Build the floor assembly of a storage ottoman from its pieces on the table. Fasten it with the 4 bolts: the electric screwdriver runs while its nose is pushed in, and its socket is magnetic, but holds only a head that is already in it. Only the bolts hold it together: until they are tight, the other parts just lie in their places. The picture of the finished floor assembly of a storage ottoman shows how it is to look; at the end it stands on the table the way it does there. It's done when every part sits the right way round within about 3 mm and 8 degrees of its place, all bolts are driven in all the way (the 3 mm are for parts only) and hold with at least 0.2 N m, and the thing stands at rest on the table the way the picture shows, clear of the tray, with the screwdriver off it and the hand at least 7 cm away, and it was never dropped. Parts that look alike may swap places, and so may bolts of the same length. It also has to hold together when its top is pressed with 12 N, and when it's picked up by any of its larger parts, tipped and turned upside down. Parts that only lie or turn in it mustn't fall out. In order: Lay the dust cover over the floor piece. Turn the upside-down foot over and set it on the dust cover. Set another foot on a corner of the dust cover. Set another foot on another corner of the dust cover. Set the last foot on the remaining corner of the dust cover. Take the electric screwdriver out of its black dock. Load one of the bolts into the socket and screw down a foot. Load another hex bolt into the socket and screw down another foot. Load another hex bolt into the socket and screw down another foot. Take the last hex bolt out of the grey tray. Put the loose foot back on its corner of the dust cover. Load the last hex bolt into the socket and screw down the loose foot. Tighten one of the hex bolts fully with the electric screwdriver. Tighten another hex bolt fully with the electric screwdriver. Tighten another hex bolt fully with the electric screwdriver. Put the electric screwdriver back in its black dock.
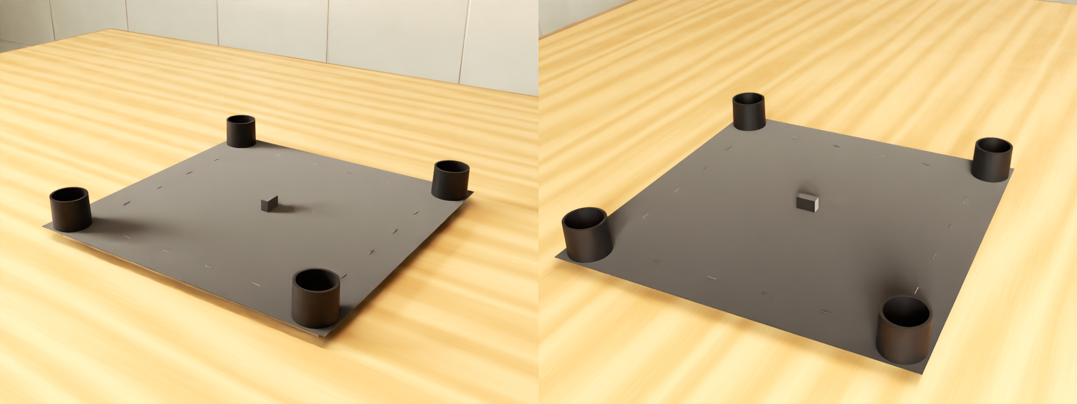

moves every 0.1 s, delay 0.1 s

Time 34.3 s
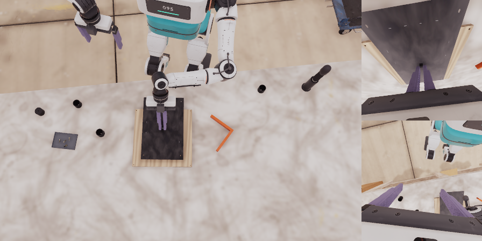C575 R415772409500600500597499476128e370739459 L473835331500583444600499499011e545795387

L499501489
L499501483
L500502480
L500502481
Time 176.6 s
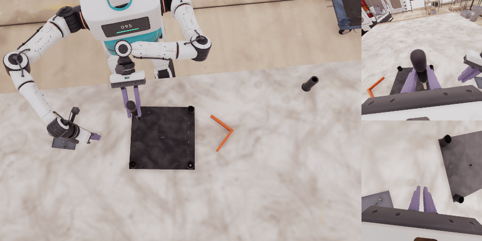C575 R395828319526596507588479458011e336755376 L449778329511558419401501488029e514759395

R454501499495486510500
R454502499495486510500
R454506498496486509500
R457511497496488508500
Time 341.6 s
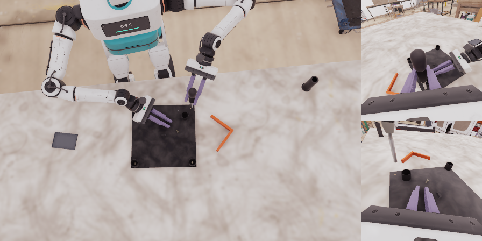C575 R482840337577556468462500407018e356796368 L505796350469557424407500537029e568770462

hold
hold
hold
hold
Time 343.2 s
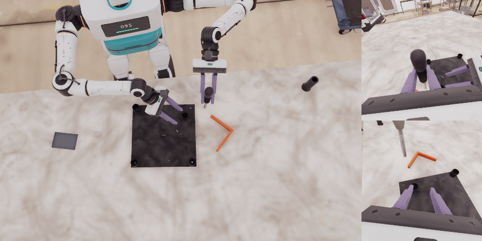C575 R493823343556580478463500407058e381773364 L524782344500557418400500500029e567766457

R517509510505500511500 L530492494500483500500
R510513506502500507500 L529494494500483500500
R504512502500500503500 L529493494500483499500
R500508500 L529493494500482499500
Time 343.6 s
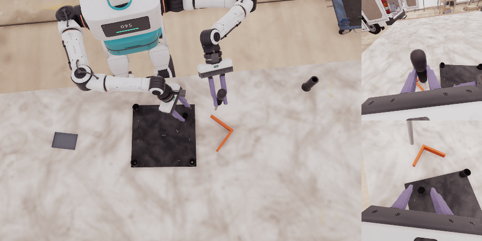C575 R501826347541590484464500407062e398769368 L538779341521557421404500474029e566763453

L528493495500482500500
L526494496500485500500
R500500500 L523494496500487500500
L517495497499490500500
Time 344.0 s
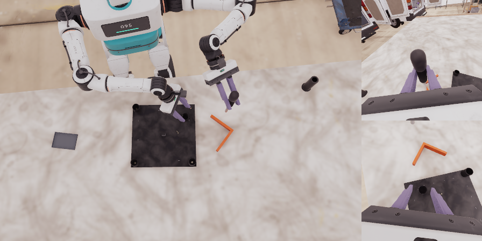C575 R501828347541590484464500407062e399770368 L550776338541557429413500450029e563760446

L510497499499494499500
L504498500500497499500
L501499500
hold
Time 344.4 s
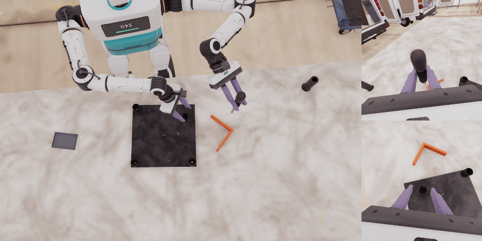C575 R501828347541590484464500407062e399770368 L556775337549557434419500441029e562759443

hold
hold
hold
hold
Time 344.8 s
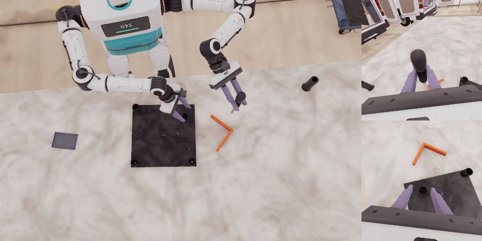C575 R501828347541590484464500407062e399770368 L556775338549557434419500441029e562759443

hold
hold
R500501499
R500506497
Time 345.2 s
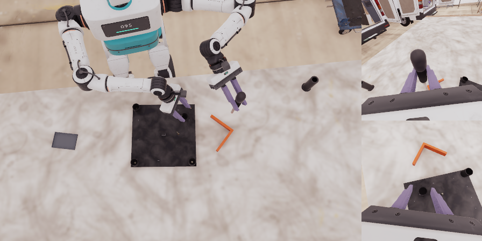C575 R501828347541590484464500407062e399770368 L556775338549557434419500441029e562759443

R500513495
R500519495
R499521498
R500519500
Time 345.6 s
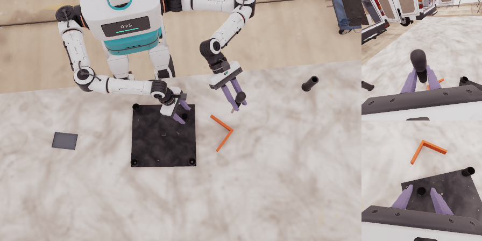C575 R501833345541590484464500407062e399773368 L556775338549557434419500441029e562759443

R500514500
hold
hold
R500500500500500500467
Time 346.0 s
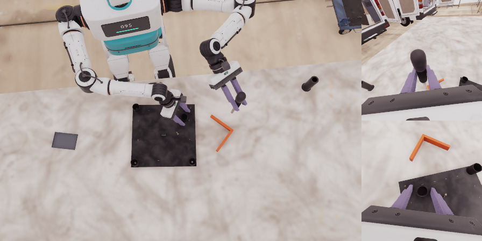C575 R501839345541590484464500407062e399776368 L556775338549557434419500441029e562759443

hold
hold
hold
hold
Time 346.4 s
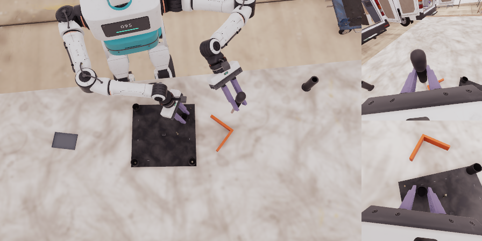C575 R501839345541590484464500407035e399776368 L556775338549557434419500441029e562759443

hold
R500500501500500500492
hold
R499500500
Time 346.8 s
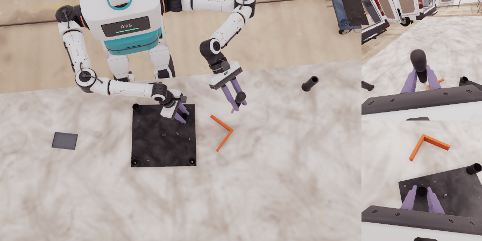C575 R501839345541590484464500407034e399776368 L556775338549557434419500441029e562759443

hold
hold
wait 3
R500499500
R500495500
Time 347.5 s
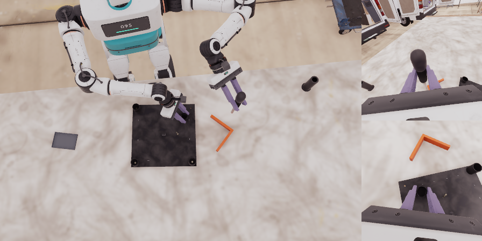C575 R501839345541590484464500407034e399776368 L556775338549557434419500441029e562759443

R501489500
R501482501
R500478501
R499482500
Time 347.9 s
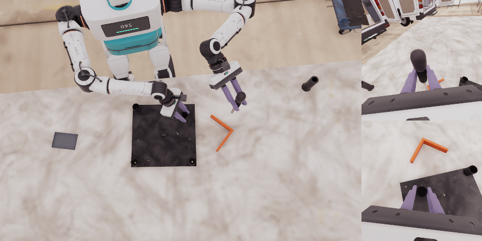C575 R501833345541590484464500407034e399774368 L556775338549557434419500441029e562759443

R499489499
R500494499
hold
hold
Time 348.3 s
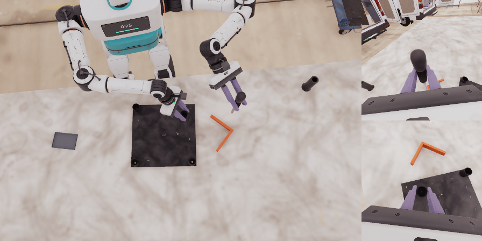C575 R501829345541590484464500407034e399771368 L556775338549557434419500441029e562759443

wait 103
R500498500
R500495500
R500491501
R500487501
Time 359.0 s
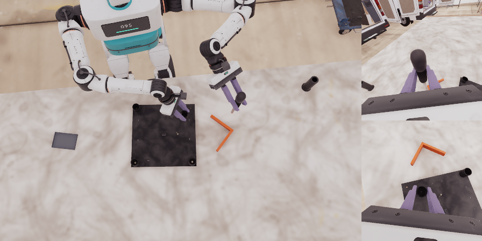C575 R501828345541590484464500407034e399771368 L556775338549557434419500441029e562759443

R499485500
R499487500
R500491500
hold
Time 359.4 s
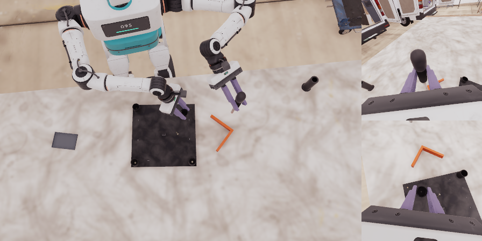C575 R501822345541590484464500407034e399768368 L556775338549557434419500441029e562759443

hold
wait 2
B500500501
R502500501500499500500 L502499503500499500500 B500500509
R509500506500498500500 L509499511500498500500 B500500524
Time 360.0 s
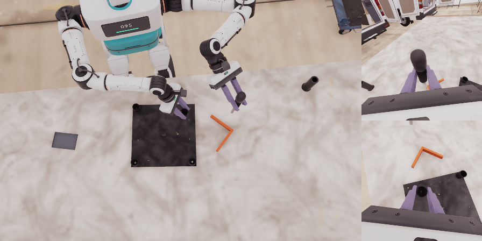C575 R501822345541590484464500407034e400768368 L556775338549557434419501441029e562759443

R519500513500496500500 L520499522500496500500 B500500541
R525500518500494500500 L526499530499494501500 B500500554
R523499519500494500500 L523499530499494501500 B500500561
R516499515499496500500 L515499524500496500500 B500500563
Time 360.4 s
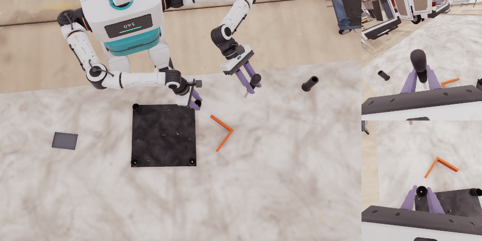C575 R520822359543590492481501402034e417768369 L576775361559557443431500428029e566761465

R508499508499498499500 L507498513 B500500558
R500500499500500499500 L499499499 B500500548
R491500489501502500500 L492499484501502500500e500492488 B500500533
R484500480500505500500 L486499471501504500500 B500500516
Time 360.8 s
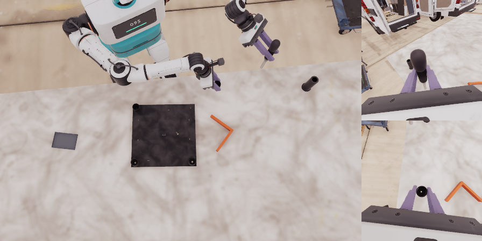C575 R541822382543590500502500400034e438768372 L595775396570557456447499415029e563763494

R481500476500506499500 L483498463500506499500
R482500478501505500500 L484500466500506499500
R487500485501504501500 L489499478500504500500
R494499494 L495499491
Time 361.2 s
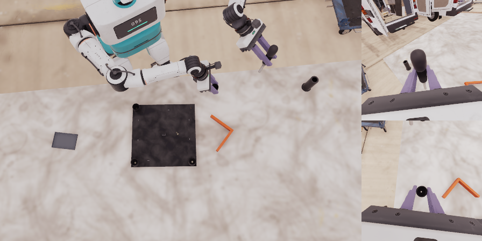C575 R536822375544590499496500400034e432767364 L590775385568557453443501418029e563759486

R498499498 L498499497
hold
hold
hold
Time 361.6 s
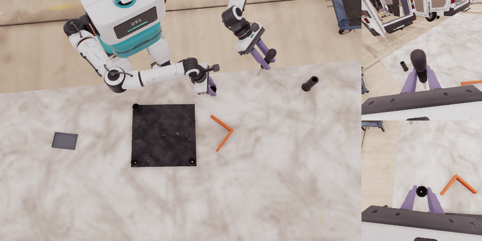C575 R535822374543590498495500400034e431767364 L589775383567557453442500418029e563758485

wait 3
R499500500
R495500499500502500500
R490500496500504500500
R481501493500507500500
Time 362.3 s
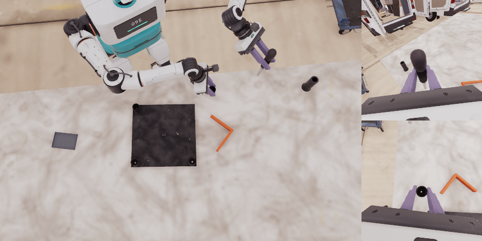C575 R533822373543590497493500400034e431767364 L590775383567557453442500418029e563758485

R471502489500511500500
R462502486500514500500
R457504484500516500500
R455507484500517501500
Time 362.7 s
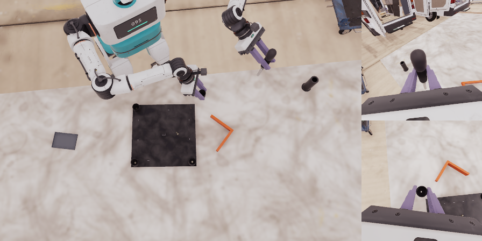C575 R520822368543590489475500403034e420766357 L590775383567557453442500418029e563758485

R456510485500517501500
R467519488500513501500
R479527493500508501500
R490525497
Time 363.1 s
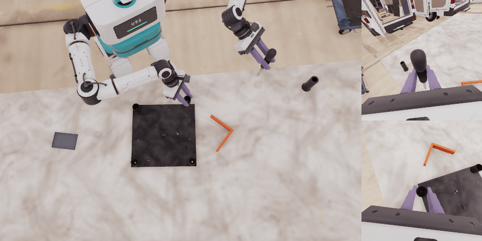C575 R503831362539590480454500411034e406767351 L590775383567557453442500418029e563758485

R497516499500501500500
R499508500
hold
R500500500
